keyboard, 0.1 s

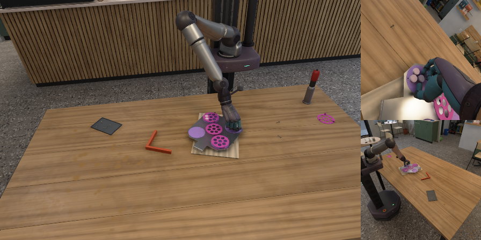R 233 855 984, 0 100 0, 41 0 -91, 15, tips 17 26 106, 17 69 107, 6 43 74, -10 40 66, -21 39 60. Base. Camera 877, -3 62 78, 100 4 0

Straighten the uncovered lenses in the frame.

> x2 thumb 0 2 0 index 0 -2 0
